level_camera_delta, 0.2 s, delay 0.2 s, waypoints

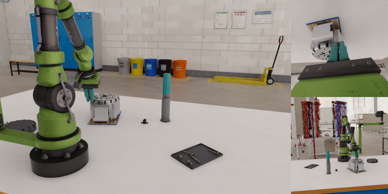R -243 267 958, -2 91 41, -100 -2 -1, 8. Camera 383, 0 26 97, 100 -1 0

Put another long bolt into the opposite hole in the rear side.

R500500500500501499506
